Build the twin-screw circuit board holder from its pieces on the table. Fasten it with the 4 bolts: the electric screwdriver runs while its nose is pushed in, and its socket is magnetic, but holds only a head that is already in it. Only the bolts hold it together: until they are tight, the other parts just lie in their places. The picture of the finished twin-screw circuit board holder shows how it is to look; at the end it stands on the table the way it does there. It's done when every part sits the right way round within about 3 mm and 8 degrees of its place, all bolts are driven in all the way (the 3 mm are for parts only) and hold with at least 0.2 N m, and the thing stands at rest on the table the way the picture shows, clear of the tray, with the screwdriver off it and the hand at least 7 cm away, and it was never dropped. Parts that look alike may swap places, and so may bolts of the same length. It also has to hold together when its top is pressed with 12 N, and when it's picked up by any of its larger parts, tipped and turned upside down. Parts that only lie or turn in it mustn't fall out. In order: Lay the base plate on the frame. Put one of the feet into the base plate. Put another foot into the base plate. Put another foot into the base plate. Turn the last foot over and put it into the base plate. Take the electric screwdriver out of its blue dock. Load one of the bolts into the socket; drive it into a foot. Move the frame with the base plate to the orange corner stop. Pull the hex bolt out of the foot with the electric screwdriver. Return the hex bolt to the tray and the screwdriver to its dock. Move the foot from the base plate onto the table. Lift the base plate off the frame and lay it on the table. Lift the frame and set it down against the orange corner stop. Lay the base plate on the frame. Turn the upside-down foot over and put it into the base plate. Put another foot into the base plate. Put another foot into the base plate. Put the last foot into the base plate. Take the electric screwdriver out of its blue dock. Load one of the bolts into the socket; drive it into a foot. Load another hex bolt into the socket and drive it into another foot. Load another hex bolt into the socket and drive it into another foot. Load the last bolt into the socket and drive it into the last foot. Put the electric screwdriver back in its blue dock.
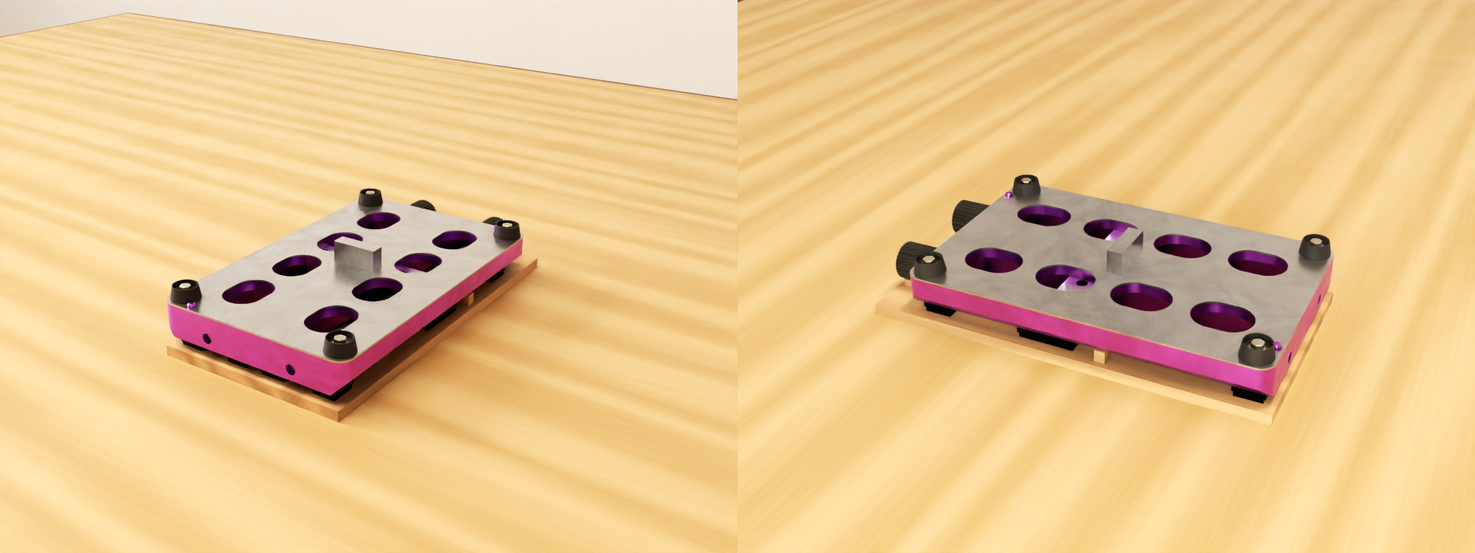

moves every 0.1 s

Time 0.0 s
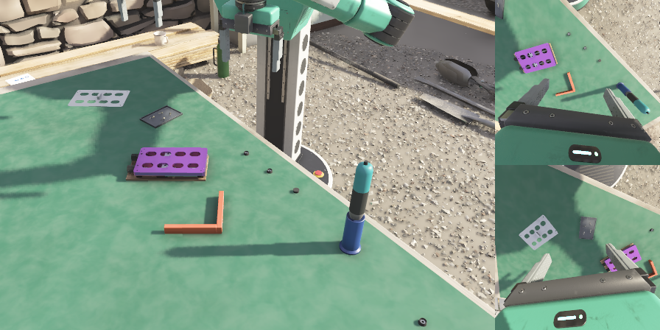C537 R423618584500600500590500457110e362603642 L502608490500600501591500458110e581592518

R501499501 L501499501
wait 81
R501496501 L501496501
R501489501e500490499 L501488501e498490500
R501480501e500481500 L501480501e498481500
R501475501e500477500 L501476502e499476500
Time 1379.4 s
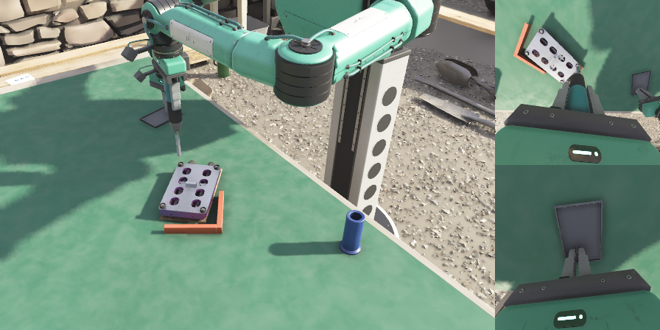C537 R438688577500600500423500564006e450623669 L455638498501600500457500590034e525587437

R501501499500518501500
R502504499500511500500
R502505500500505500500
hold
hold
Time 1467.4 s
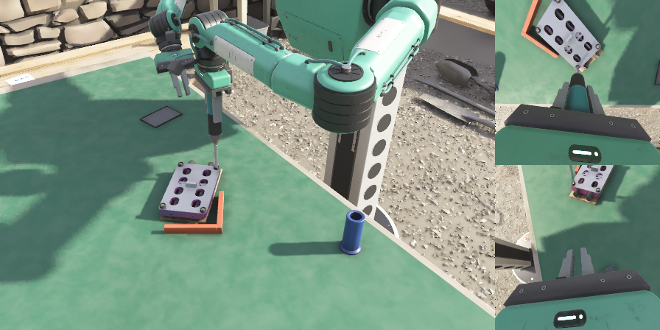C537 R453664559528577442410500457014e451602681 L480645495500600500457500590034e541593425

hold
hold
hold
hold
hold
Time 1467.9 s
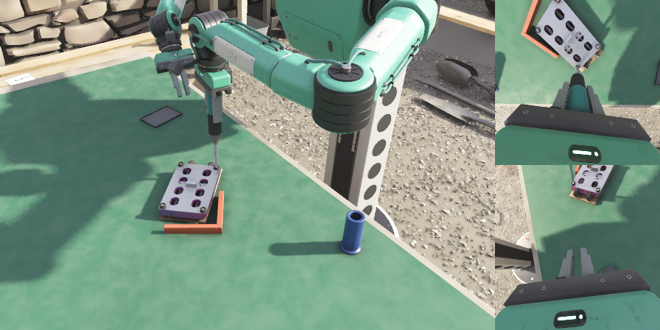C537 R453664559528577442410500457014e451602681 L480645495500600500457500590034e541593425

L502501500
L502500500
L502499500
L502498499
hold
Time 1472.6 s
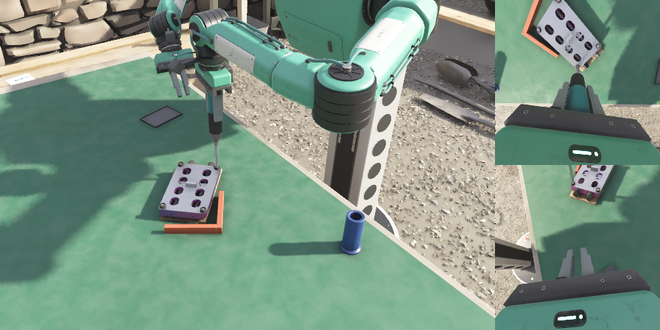C537 R453664559528577442410500457014e451602681 L480644495500600500457500590034e541593425

hold
hold
hold
hold
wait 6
L502500500
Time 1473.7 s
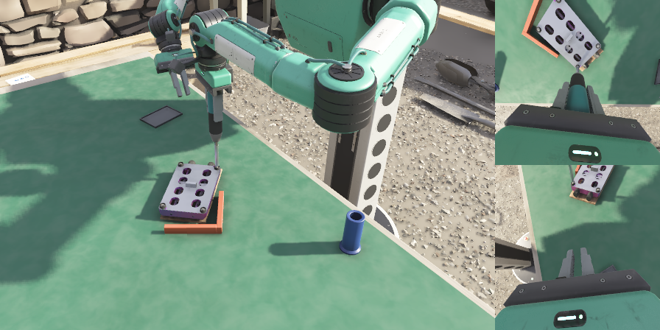C537 R453664559528577442410500457014e451602681 L480644495500600500457500590034e541593425

hold
L502501500
hold
L501501499
hold
L502502500
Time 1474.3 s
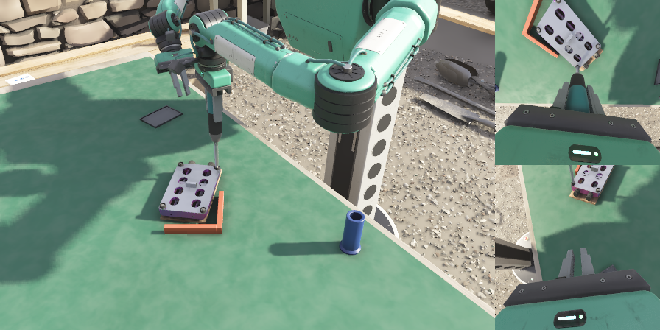C537 R453664559528577442410500457014e451602681 L480644495500600500457500590034e541593425

hold
L502501500
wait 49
L502502500
hold
L501502500
L501502501
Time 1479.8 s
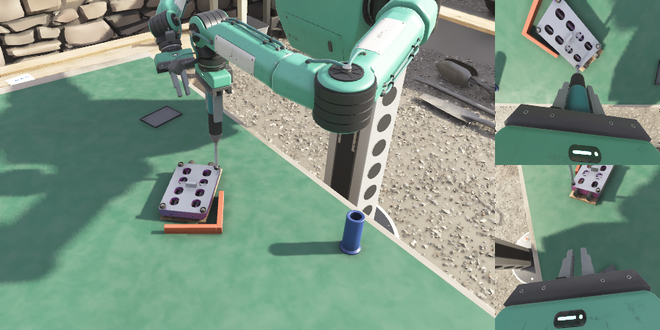C537 R453664559528577442410500457014e451602681 L480644495500600500457500590034e541593425

hold
hold
hold
L501502500
L501502501501500499500
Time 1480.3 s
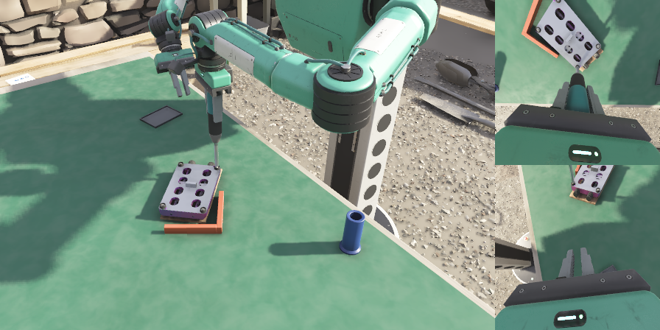C537 R453664559528577442410500457014e451602681 L480644495501600500457500590034e541593425

hold
hold
hold
hold
hold
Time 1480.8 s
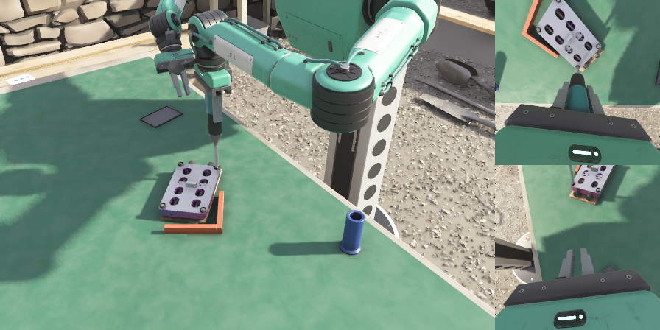C537 R453664559528577442410500457014e451602681 L480644495501600500457501590034e541593426

hold
hold
hold
hold
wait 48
L502502500
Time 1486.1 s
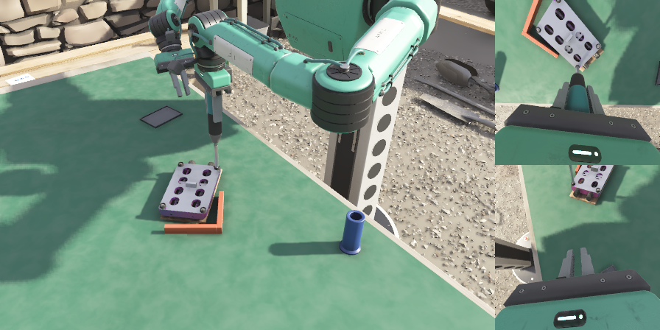C537 R453664559528577442410500457014e451602681 L480644495501600500457501590034e541593426

hold
hold
L502503500
hold
hold
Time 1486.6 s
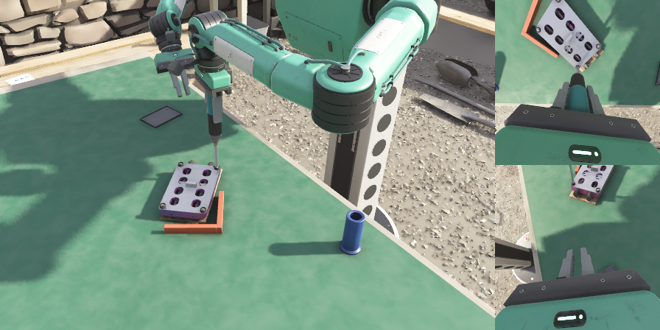C537 R453664559528577442410500457014e451602681 L480645495501600500457500590034e541593425

L502503500
hold
hold
L502503499
hold
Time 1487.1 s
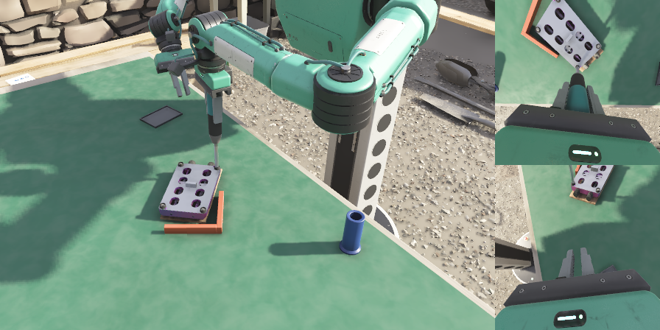C537 R453664559528577442410500457014e451602681 L480645495501600500457500590034e541594425

hold
hold
hold
hold
hold
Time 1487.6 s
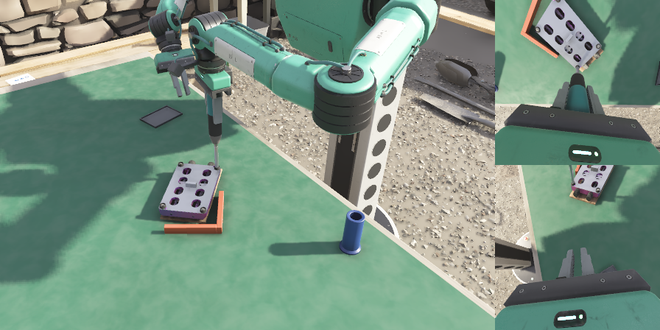C537 R453664559528577442410500457014e451602681 L480645495501600500457500590034e541594425

hold
hold
hold
hold
hold
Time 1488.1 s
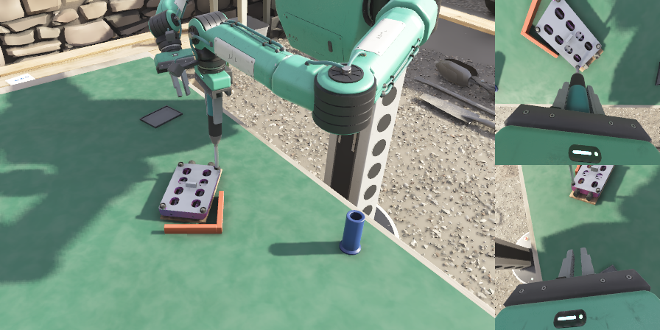C537 R453664559528577442410500457014e451602681 L480645495501600500457500590034e541594425

hold
hold
hold
hold
hold
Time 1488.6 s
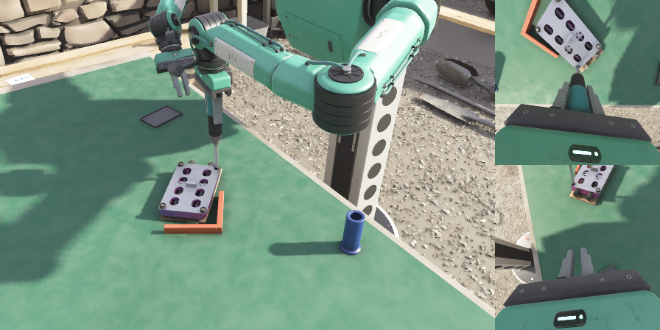C537 R453664559528577442410500457014e451602681 L480645495501600500457500590034e541594425

hold
hold
hold
hold
hold
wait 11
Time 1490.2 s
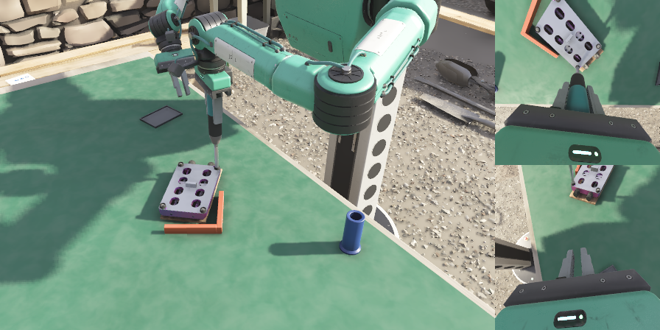C537 R453664559528577442410500457014e451602681 L480645495501600500457500590034e541594425

L501502500
hold
hold
L502502500
hold
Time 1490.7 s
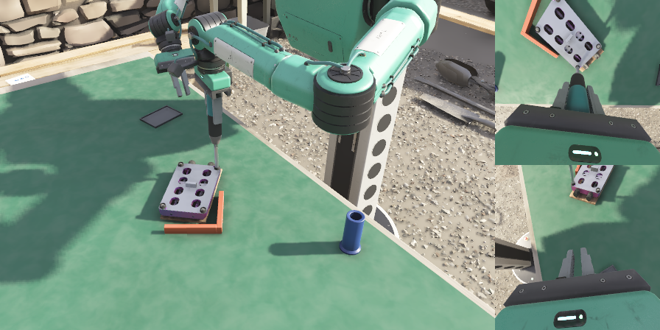C537 R453664559528577442410500457014e451602681 L480646495501600500457500590034e541594425

hold
L502502499
hold
hold
L502503500
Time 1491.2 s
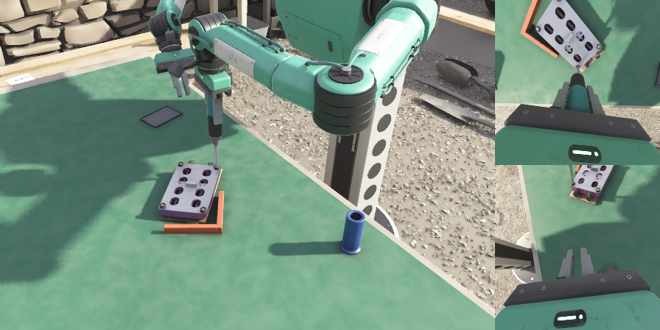C537 R453664559528577442410500457014e451602681 L480646495501600501456500590034e542594425

hold
L501503500
hold
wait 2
L502503499
hold
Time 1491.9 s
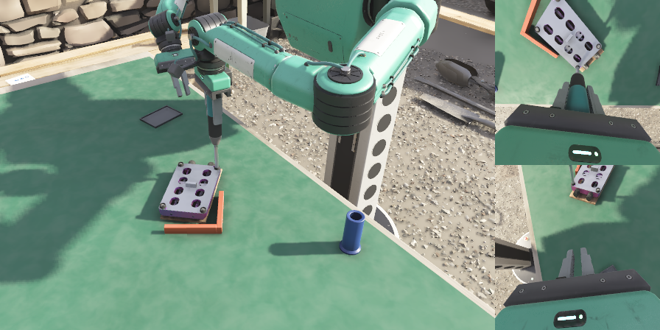C537 R453664559528577442410500457014e451602681 L480646495501600500457500590034e541594425

hold
hold
hold
hold
hold
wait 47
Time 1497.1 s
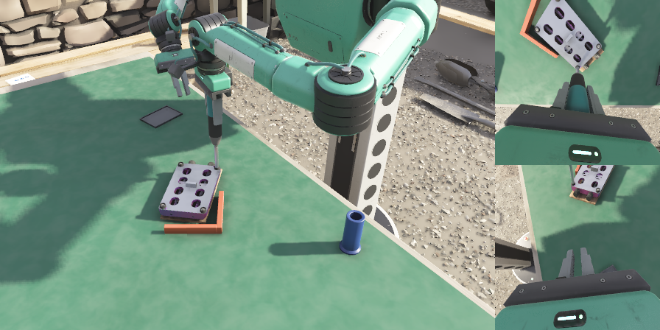C537 R453664559528577442410500457014e451602681 L480646495501600501457500590034e542594425

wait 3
L502501500
L502499500
L501498500
L501497500
hold
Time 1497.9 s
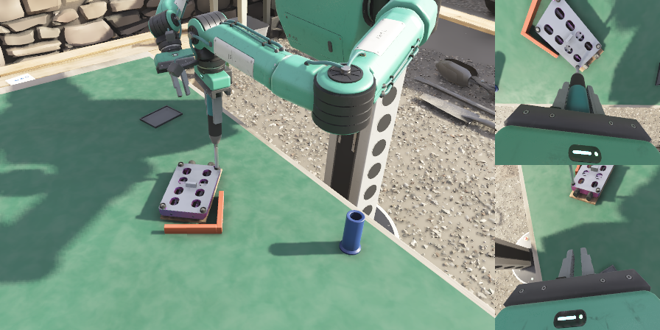C537 R453664559528577442410500457014e451602681 L480645495501600500457500590034e541594425

L501497500
hold
L502496500
L502495500
hold
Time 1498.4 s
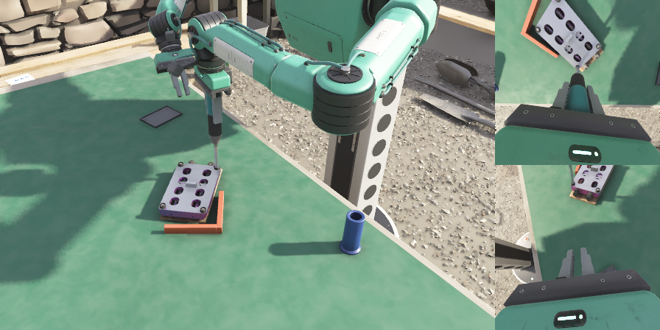C537 R453664559528577442410500457014e451602681 L480645495501600501457500590034e541594425

hold
hold
hold
L502498499500500501500
hold
hold
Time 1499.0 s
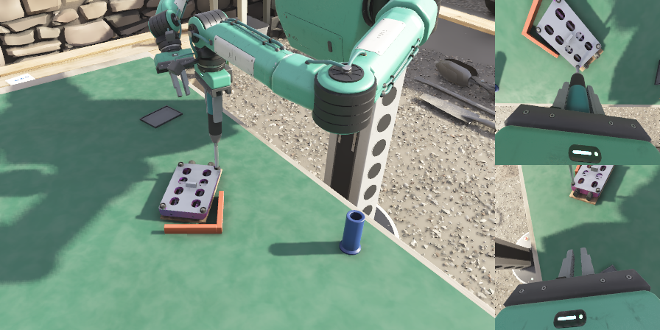C537 R453664559528577442410500457014e451602681 L480644495501600501457500590034e542593425

hold
L501499500
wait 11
L502496500
L502495500
L502494500
L501493500
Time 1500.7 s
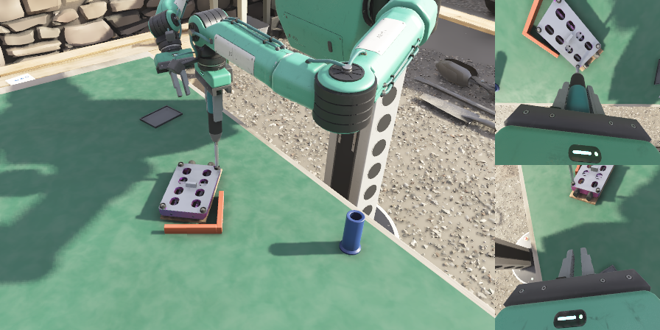C537 R453664559528577442410500457014e451602681 L480643495501600501457500590034e541593425

L501492500
L501492501
L501492501
L501491501
L501491500
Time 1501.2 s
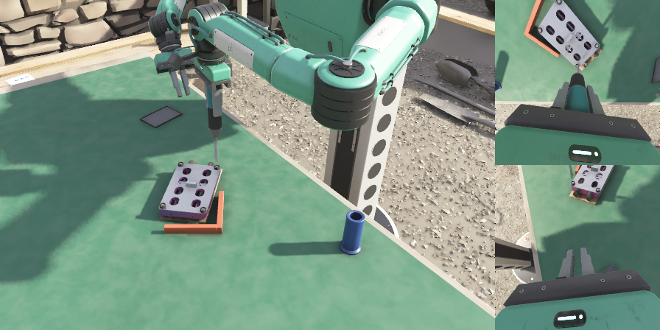C537 R453664559528577442410500457014e451602681 L480640495501600501457500590034e541591425

L502492500
L502495500
hold
hold
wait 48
L501496499
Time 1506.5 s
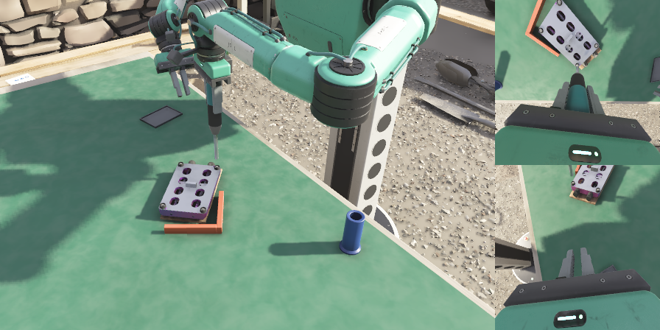C537 R453664559528577442410500457014e451602681 L480638495501600501457500590034e541590425

L502488498
L505480495500498500500
L517480485500491500500
L530484473500484500500e535490480
L539490467500481500500
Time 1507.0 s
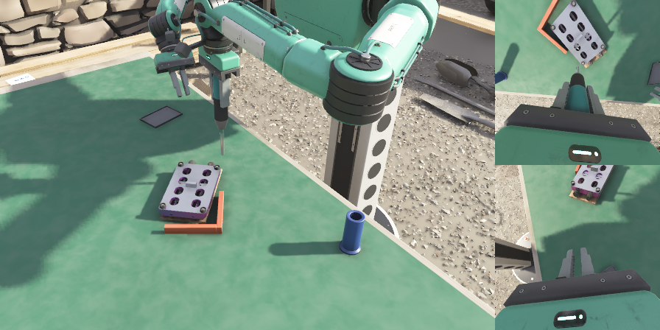C537 R453664559528576442410500457014e451602681 L486631489501600500446500584034e549586421

L541492467500480500500
L541493468500479500500
L541493469500479500500
L542493468500479499500
L543493467500479499500e559495490
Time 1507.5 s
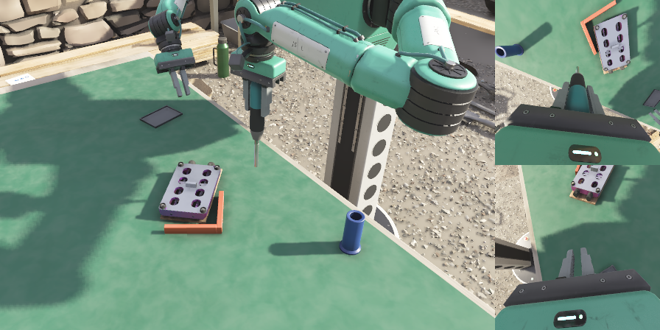C537 R453664559528577442410500457014e451602681 L507628472500600501419500558034e577585411

L543493466500479500500
L544494466500479500500
L544493466500479500500
L543493467500480499500e564494508
L542491466500479499500
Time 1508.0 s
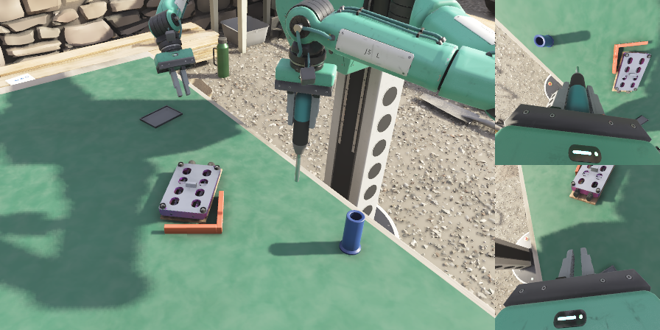C537 R453664559528577442410500457014e451602681 L530625454500600501403500524034e612583412

L542490467500479500500
L542492468499479500500
L541493469499480500500
L538495470500481499500
L533497473500483499500
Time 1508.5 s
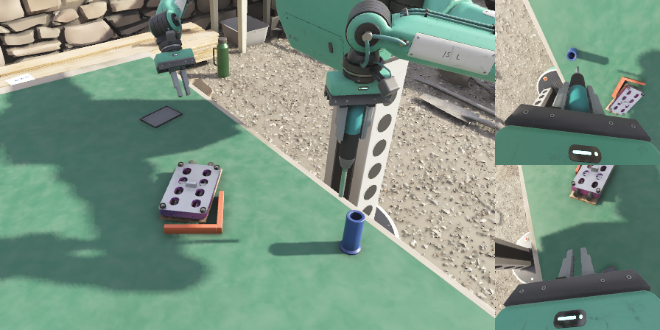C537 R453664559528577442410500457014e451602681 L552622437500600501401500486034e642582422

L523501481500489500500
L512505490499494500500
L505504497
hold
hold
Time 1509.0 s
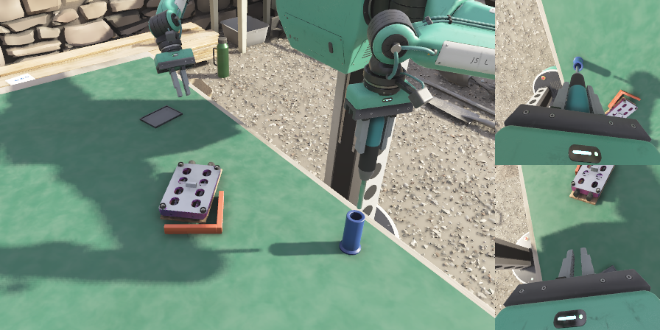C537 R453664559528577442410500457014e451602681 L558624432500600500403500475034e650582427

L501498501
hold
hold
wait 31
L500500501
L500507501501500500500
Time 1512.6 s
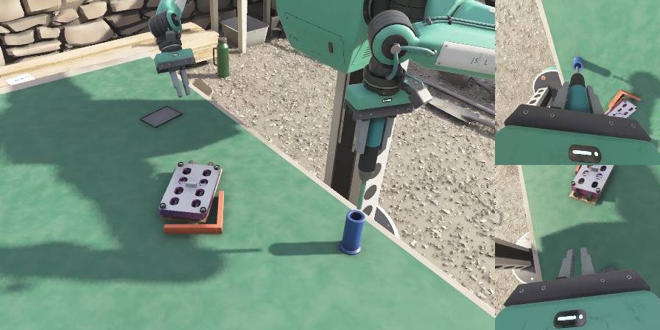C537 R453664559528577442410500457014e451602681 L558625432500600501403500475034e650582427

L500514501
L500520500
L500523500
L500524500
L500525500
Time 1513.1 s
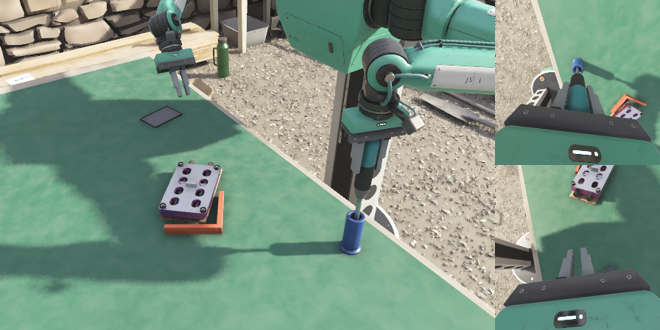C537 R453664559528577442410500457014e451602681 L558637431500600501403501475034e650583427

L500525500
L499524500
L498519501
L499515502
L500508502
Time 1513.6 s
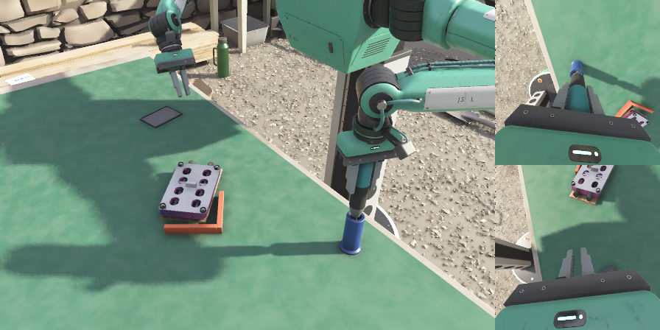C537 R453664559528577442410500457014e451602681 L557649431500600501403501475034e649583427

hold
hold
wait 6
L501499501
L502501501
L502503501
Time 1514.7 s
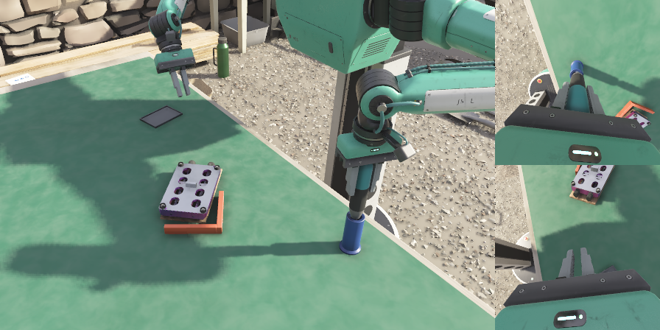C537 R453664559528577442410500457014e451602681 L557650431500600501403501475034e649584427

L502504501
L501504501
L501503501
L501503501
L501503500
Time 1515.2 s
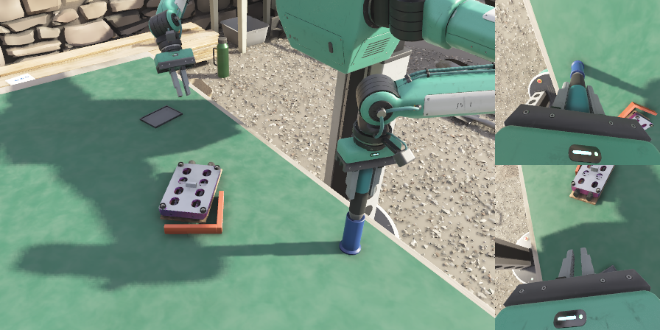C537 R453664559528577442410500457014e451602681 L557652432500600502403501475034e649584427

L501498500
hold
L500498500
hold
hold
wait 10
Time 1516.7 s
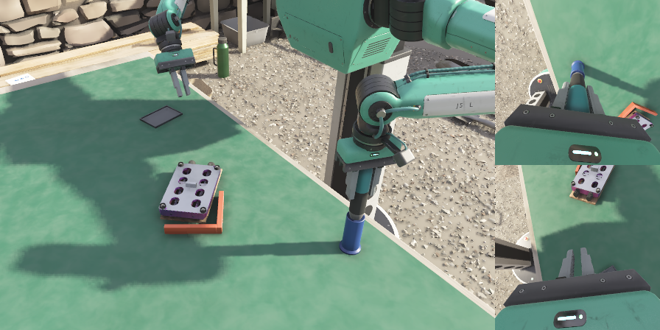C537 R453664559528577442410500457014e451602681 L557652432501600502403501475034e649584426

L500500500499500501528
hold
hold
L501499501500500500500
hold
hold
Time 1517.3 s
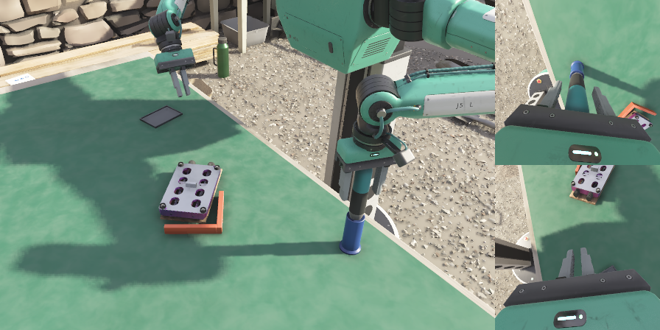C537 R453664559528577442410500457014e451602681 L557652431500600501403500475062e649584427

L501495501
L501485501
L501473501
L501462500
L501456499
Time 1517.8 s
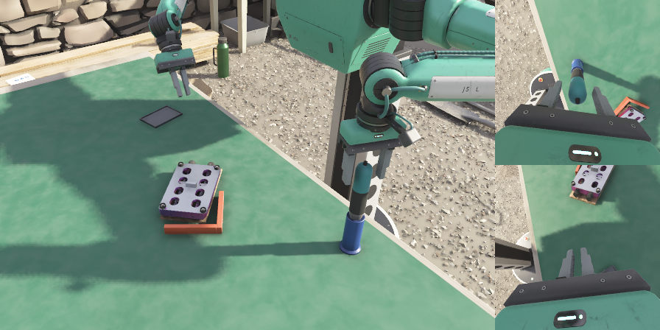C537 R453664559528577442410500457014e451602681 L557640431500600501403500475062e650583427

L500454500
L500460500
L501471500
L502482500
hold
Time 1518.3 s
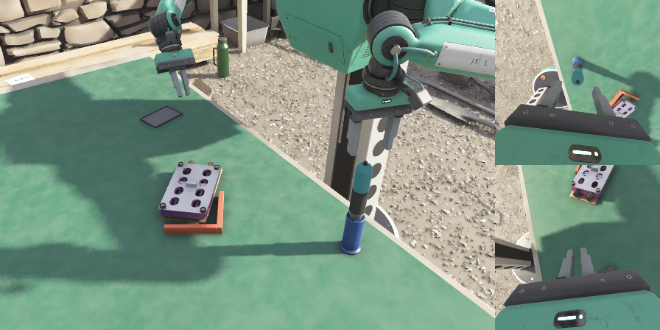C537 R453664559528577442410500457014e451602681 L558624431500600501403500475062e650582427

hold
L500500501
L500499501
hold
hold
